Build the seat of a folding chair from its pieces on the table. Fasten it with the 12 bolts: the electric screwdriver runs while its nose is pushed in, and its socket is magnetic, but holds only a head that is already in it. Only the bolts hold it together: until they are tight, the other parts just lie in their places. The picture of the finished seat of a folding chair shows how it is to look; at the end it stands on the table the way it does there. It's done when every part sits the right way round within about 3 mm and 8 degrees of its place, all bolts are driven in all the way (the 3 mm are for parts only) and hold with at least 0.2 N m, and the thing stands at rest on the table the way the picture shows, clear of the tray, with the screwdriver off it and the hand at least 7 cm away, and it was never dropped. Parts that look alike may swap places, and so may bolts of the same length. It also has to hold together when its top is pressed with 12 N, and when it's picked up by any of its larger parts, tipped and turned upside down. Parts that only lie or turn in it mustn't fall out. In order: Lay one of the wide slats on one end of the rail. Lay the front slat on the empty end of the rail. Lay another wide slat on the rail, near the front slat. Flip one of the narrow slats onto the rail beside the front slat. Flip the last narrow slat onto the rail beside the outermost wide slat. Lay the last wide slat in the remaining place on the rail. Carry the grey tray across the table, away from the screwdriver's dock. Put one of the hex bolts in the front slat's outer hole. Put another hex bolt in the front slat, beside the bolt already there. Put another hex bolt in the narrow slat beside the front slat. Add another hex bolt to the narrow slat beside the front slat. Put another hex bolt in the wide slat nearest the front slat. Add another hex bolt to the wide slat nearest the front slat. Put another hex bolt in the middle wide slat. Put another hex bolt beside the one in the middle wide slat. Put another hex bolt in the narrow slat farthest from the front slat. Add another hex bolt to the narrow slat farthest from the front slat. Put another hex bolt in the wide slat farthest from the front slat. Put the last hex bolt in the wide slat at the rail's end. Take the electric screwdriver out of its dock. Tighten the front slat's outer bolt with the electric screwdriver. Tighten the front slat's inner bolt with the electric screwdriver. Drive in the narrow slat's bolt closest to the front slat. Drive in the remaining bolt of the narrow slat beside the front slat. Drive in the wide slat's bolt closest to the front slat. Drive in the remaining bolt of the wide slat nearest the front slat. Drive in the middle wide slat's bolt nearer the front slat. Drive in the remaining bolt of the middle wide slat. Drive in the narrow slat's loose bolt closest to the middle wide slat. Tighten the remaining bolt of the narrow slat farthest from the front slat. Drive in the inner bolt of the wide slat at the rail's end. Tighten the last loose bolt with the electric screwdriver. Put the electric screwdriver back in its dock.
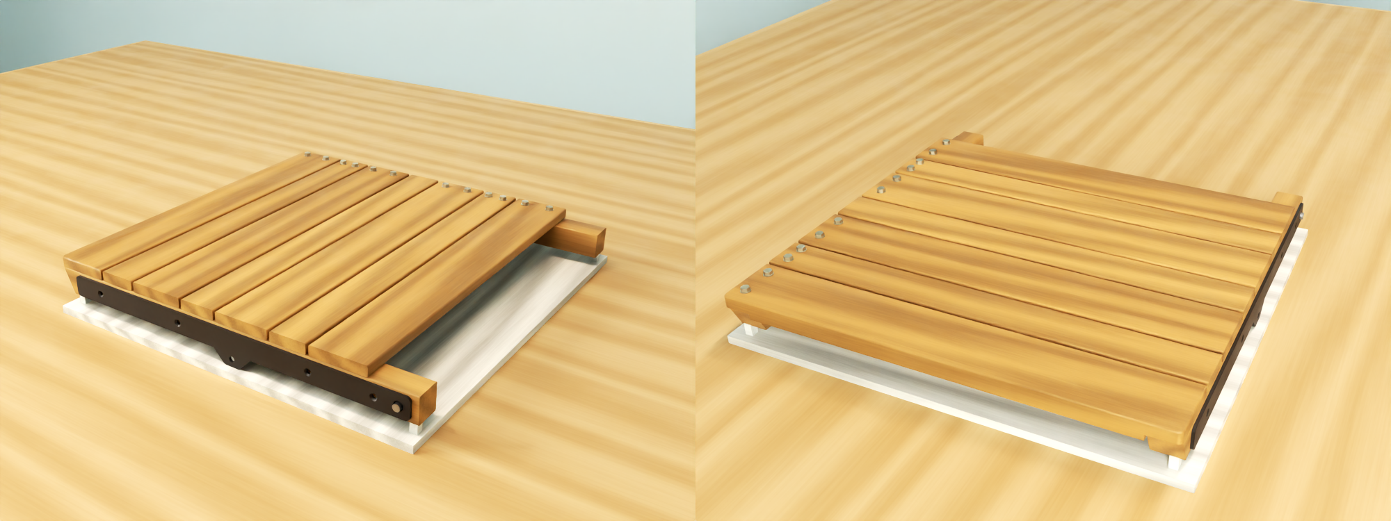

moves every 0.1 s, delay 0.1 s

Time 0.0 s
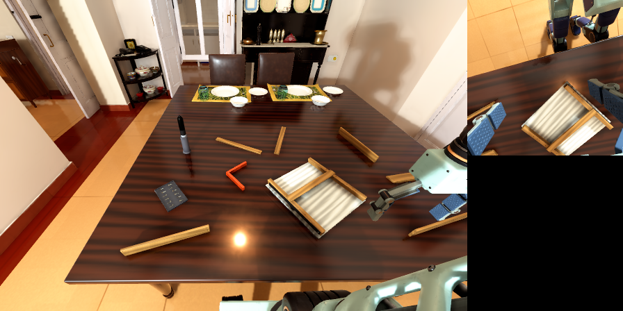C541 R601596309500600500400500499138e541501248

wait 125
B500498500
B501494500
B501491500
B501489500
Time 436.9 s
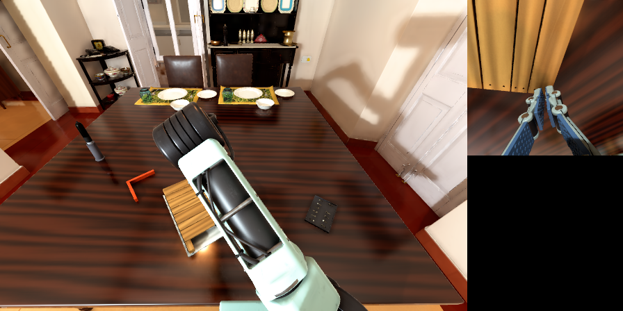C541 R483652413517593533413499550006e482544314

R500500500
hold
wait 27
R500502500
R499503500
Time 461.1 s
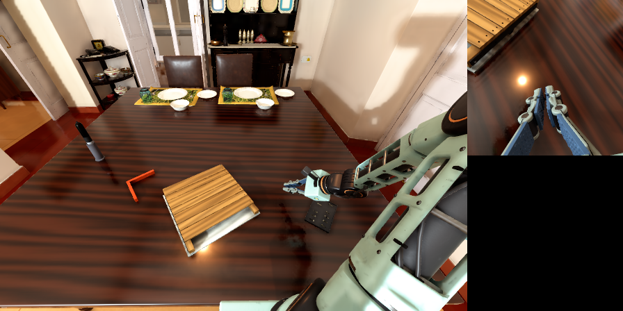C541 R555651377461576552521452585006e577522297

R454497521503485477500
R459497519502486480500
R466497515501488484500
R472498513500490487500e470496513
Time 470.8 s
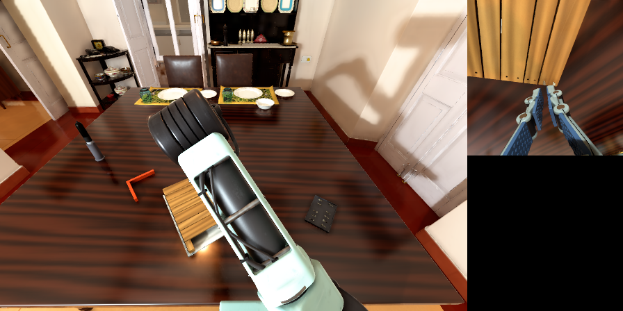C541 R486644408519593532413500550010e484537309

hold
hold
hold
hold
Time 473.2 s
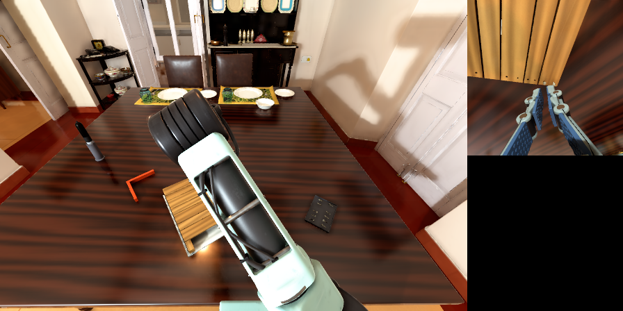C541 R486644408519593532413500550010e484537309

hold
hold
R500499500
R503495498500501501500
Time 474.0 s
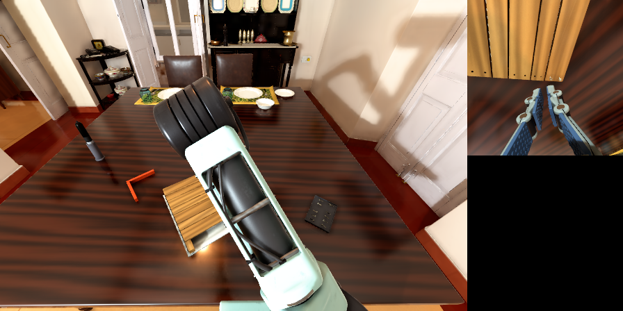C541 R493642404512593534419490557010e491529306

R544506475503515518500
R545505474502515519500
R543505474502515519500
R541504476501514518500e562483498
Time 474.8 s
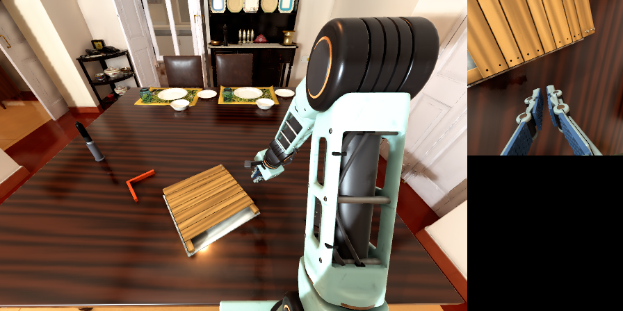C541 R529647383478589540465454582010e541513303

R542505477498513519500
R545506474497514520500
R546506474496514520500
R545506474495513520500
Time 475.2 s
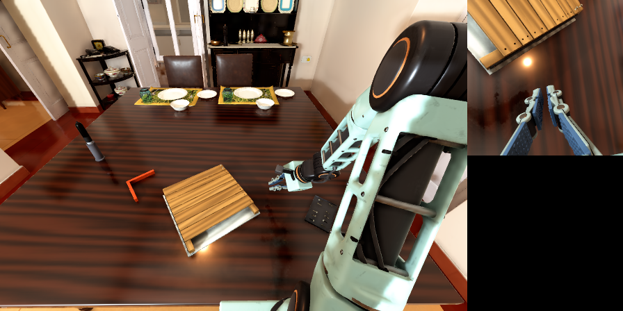C541 R548649372462582543496452588010e558515301

R547506474495512521500
R547506474494512521500
R547507473493512521500
R545506473492511521500
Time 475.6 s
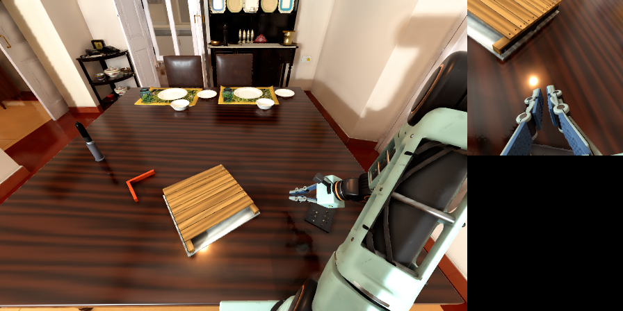C541 R568651361446571545525463589010e575524302

R547506473492510521500
R547506473491510521500
R544505474491509520500
R540506476492508518500
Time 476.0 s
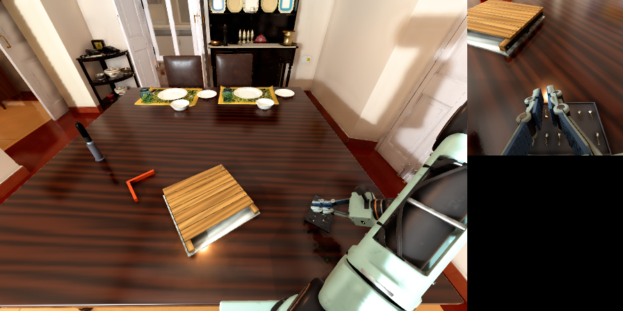C541 R588654349432558545547487587010e593538301

R530511482494506514500
R521517488495504510500
R510519495
R503517499
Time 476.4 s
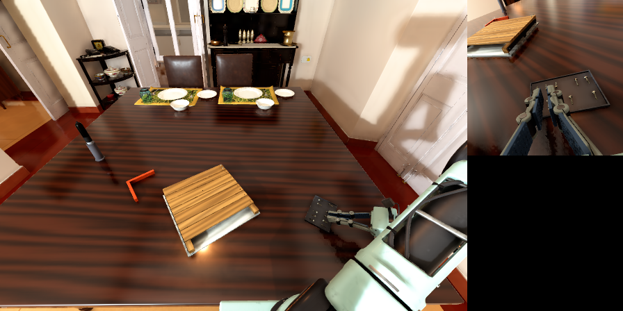C541 R597660343426550546553501585010e603550300

R500509501
hold
R500500500500500500500
hold
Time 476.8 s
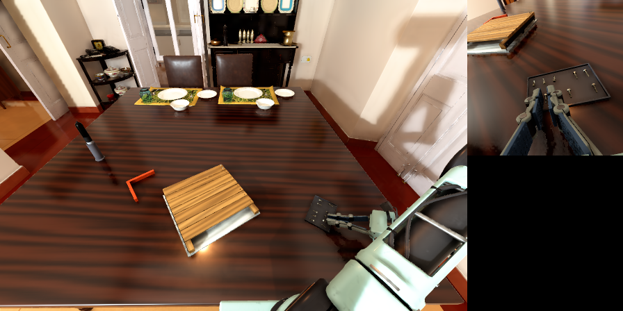C541 R598662343427550546553500585010e603552300

hold
hold
hold
hold
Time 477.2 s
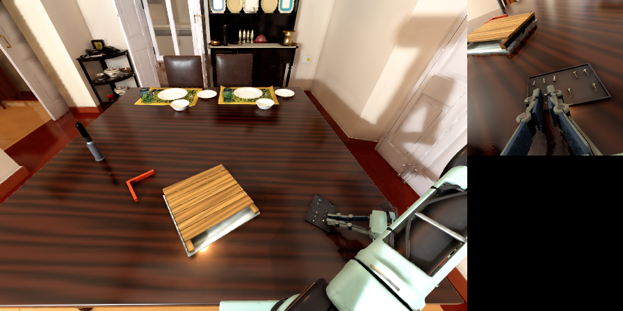C541 R598662343426550546553501585010e604552300

hold
hold
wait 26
R498500501
R491500506
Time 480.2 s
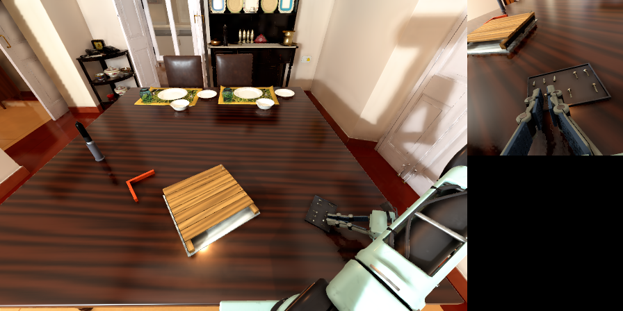C541 R598662343426550546553501585010e604552300

R484500510
R480501512e490495511
R480502512
R484503510
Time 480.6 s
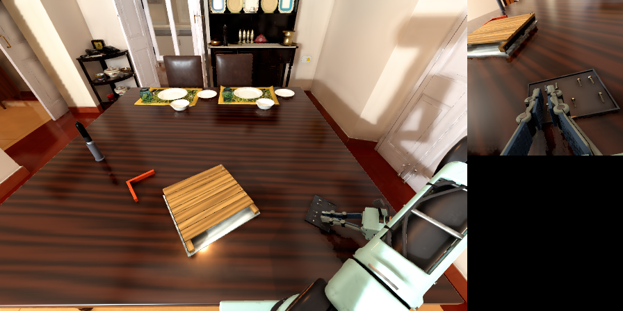C541 R591663347426550546553501585010e600550304

R490504506
R496504502
R499503501
R500503501
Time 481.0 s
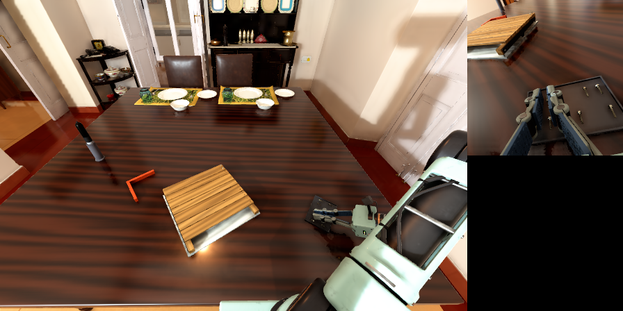C541 R587664349426550546553501585010e599551305

R500504500
R500504500
R500503500
hold
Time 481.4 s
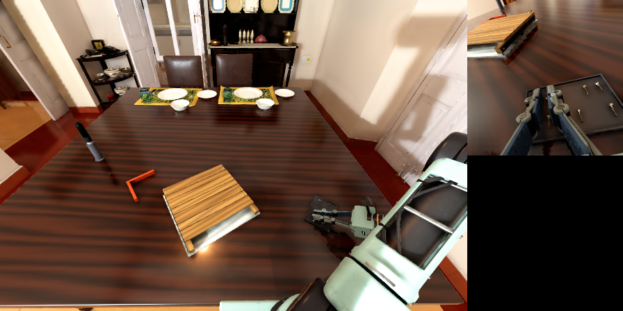C541 R587666350426550546553501585010e600552306

R500502500500500500495
R500502500499500500495
R500502500499500499495
hold
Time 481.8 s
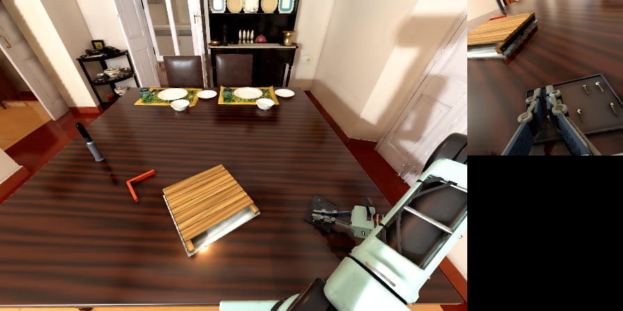C541 R587666350426550546553501585006e600552306

hold
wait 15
R500497500
R500487500
R497477502501500498500
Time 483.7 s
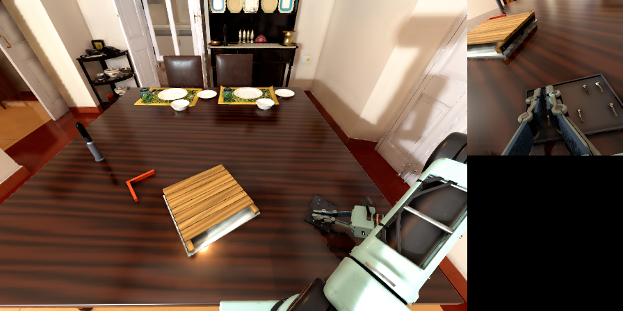C541 R587665350426550546553501585006e599551306

R490473505503498495500
R480476511505496490500
R468483517507493484500
R460491521509491480500
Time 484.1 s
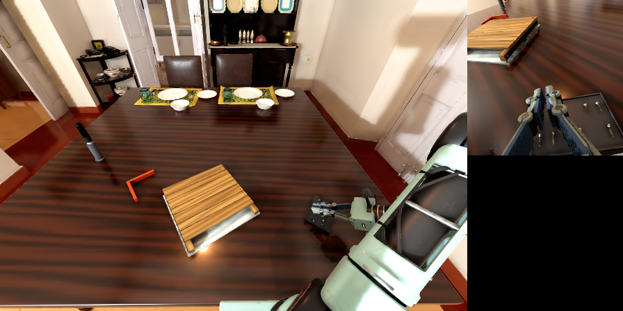C541 R581654353431556546549490586006e588535304

R455496524509489477500
R454497525509488476500
R454497525509487476500
R455497525508486477500
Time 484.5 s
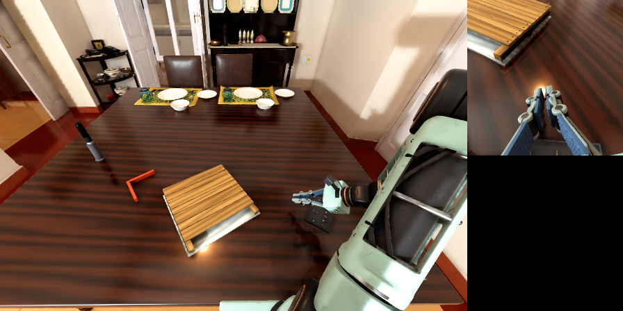C541 R562652364445571544526464590006e570522304

R453497525507486476500
R455497524505486476500
R454498524504485477500
R454498526504484477500
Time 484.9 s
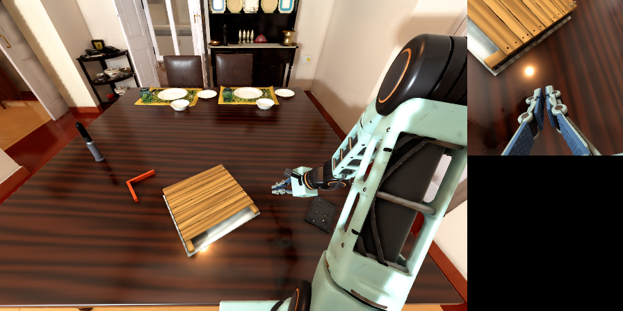C541 R542651375464583542491453588006e552516304

R457498524503485478500
R460497522502486480500
R463497521501487483500e448502506
R466497519501488484500
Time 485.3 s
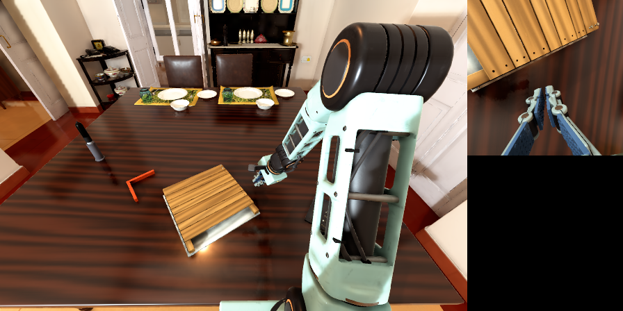C541 R523650384482591538458458580006e532515306

R468498518500488484500e443509502
R463498520499487483500
R461498522498486481500e434521499
R459498522498485480500
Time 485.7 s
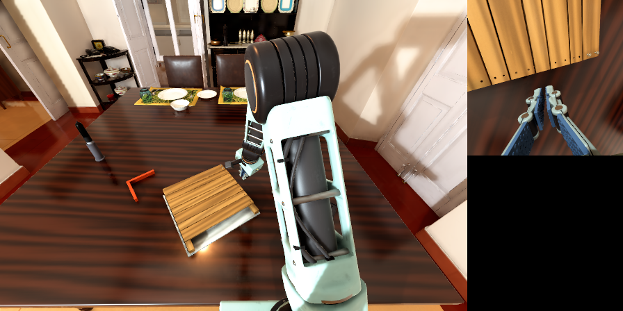C541 R508649393497593536434471570006e506521307

R460497523497484480500
R464499519497486483500
R472503515497489486500
R483508510498493491500
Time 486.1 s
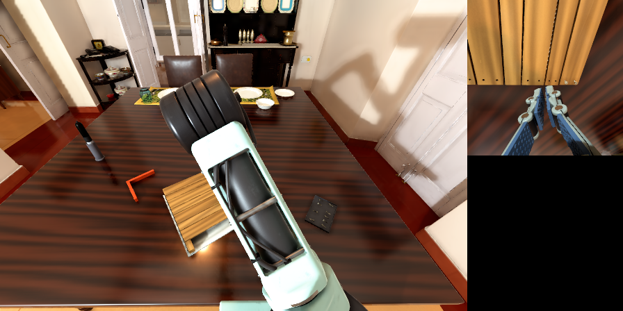C541 R492648402515593532416495554006e486534307

R492514505499497496500
R498512501500499499500
hold
hold
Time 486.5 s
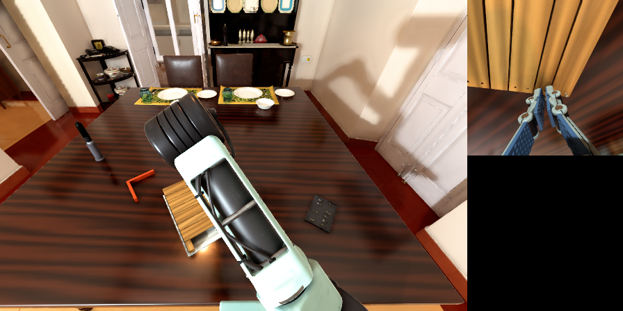C541 R488652404520593531413502550006e483538309

R500500500
hold
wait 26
R500501500
R500503499
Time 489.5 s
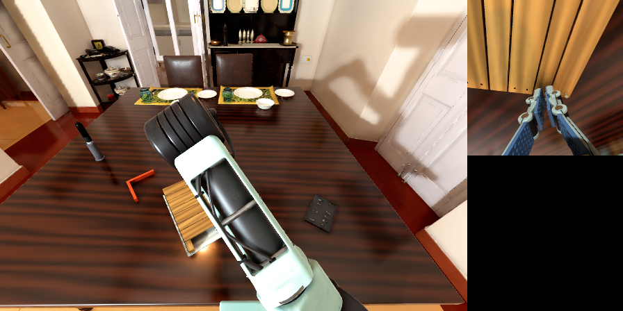C541 R488652404520593532413501550006e483538309

R501503499
R500503500
R500502501
R500502501
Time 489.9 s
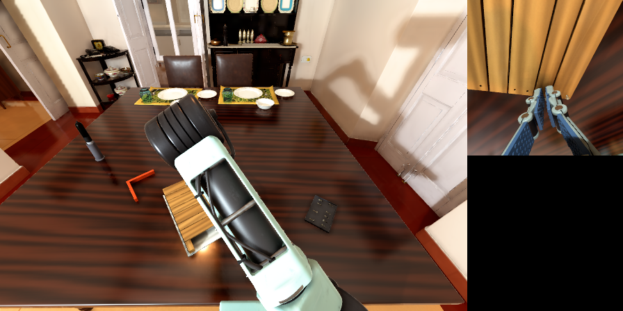C541 R488653404520593532413501550006e482539309

R500502501
R499502500
R499502499
R499502499
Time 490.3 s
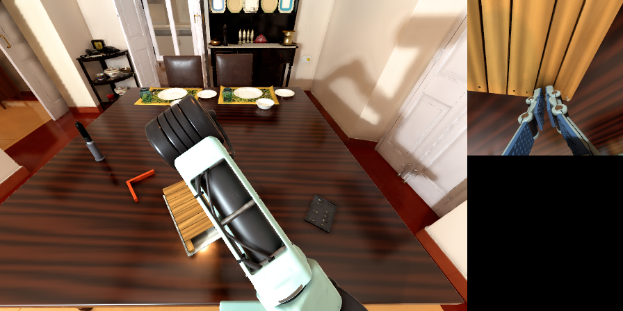C541 R488654404520593532413501550006e482539310

hold
R500503498
R501503498
R501502499
hold
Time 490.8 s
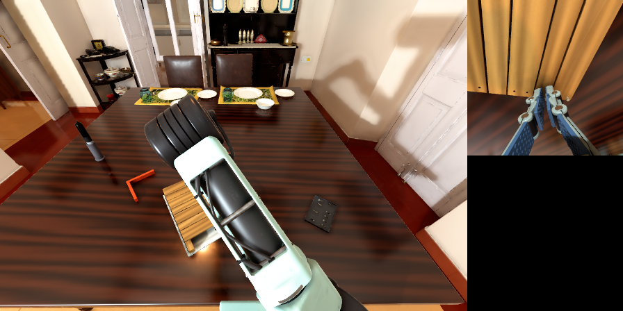C541 R488654404519593532413501550006e482539309

R501502500
hold
R500502501
hold
R500502500
hold
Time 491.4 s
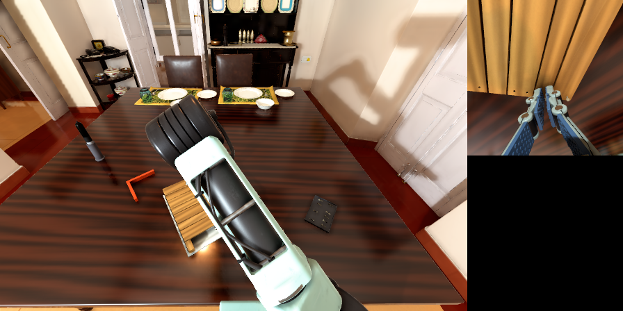C541 R488654404519593532413501550006e482539310

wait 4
Re505498503
hold
hold
hold
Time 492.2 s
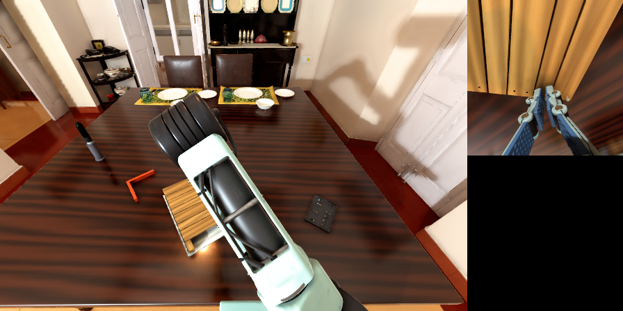C541 R488654404519593532413501550006e484538310

hold
R500501499500500500504
hold
R500500500
R500491500
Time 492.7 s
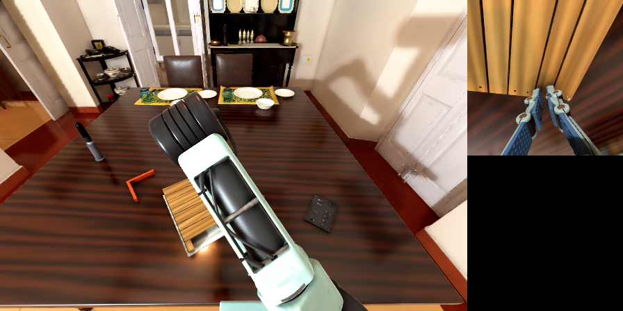C541 R488654404519593532413501550010e484538310

R500480500
R500475500
R500479500
R501489500
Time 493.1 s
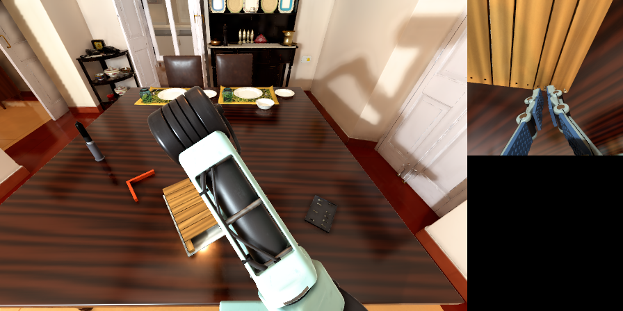C541 R488646404519593532413501550010e486534307

hold
hold
hold
R500500500
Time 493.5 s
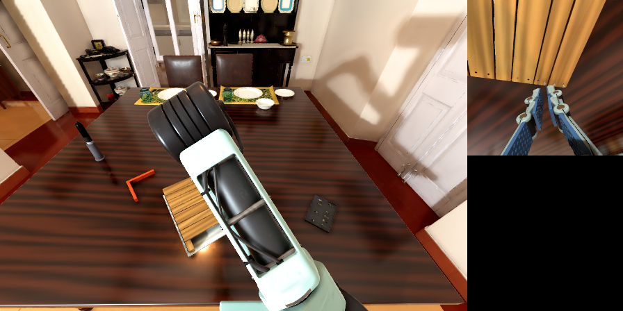C541 R488644404519593532413501550010e486533307

hold
hold
hold
hold
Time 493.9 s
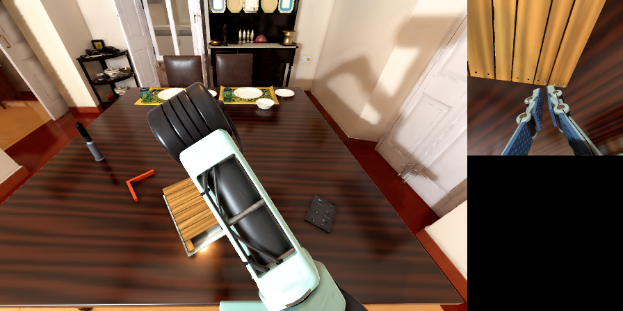C541 R488644404519593532413501550010e486533307

hold
hold
hold
hold
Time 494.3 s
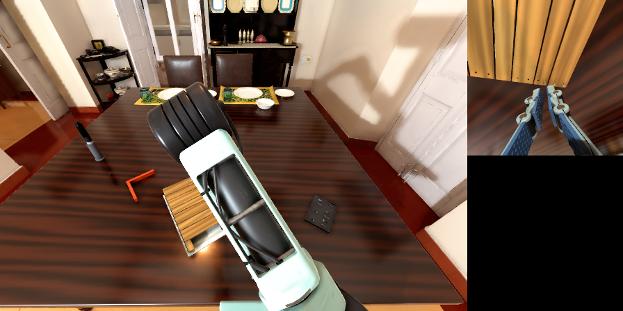C541 R488644404519593532413501550010e486533307

hold
hold
hold
hold
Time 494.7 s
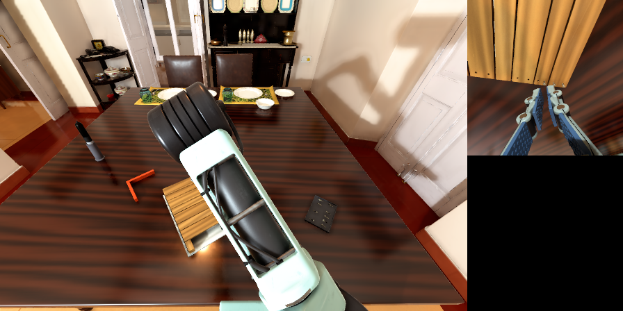C541 R488644404519593532413501550010e486533307

hold
hold
hold
hold
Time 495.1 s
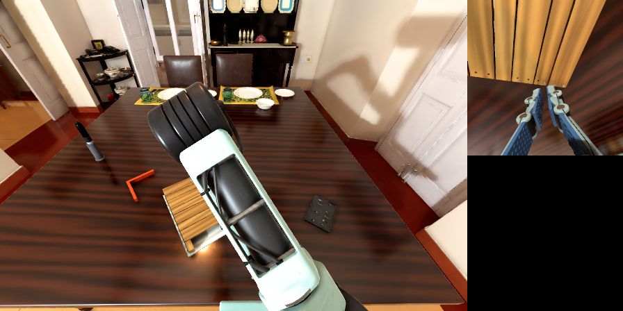C541 R488644404519593532413501550010e486533307

hold
hold
hold
hold
